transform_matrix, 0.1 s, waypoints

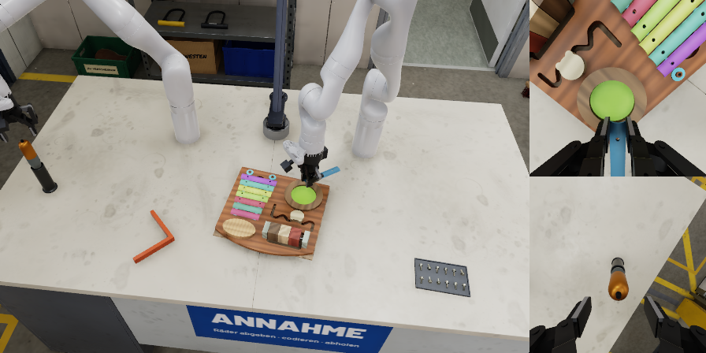R 360 -736 249, 0 -1 -100, 45 -90 0, 70. L 306 125 94, -1 0 -100, -82 -57 1, 21. Camera 1191 87 1103, -65 -7 -75, -11 99 0
right matrix: 0.895 0.446 -0.001 0.360 0.446 -0.895 -0.006 -0.736 -0.004 0.004 -1.000 0.249; gripper: 0.070
left matrix: 0.567 -0.824 -0.012 0.306 -0.824 -0.567 -0.004 0.125 -0.003 0.012 -1.000 0.094; gripper: 0.021

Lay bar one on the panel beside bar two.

right matrix: 0.895 0.446 -0.001 0.359 0.446 -0.895 -0.005 -0.736 -0.003 0.004 -1.000 0.249
left matrix: 0.299 -0.954 -0.005 0.283 -0.954 -0.299 -0.011 0.039 0.009 0.009 -1.000 0.095; gripper: 0.018
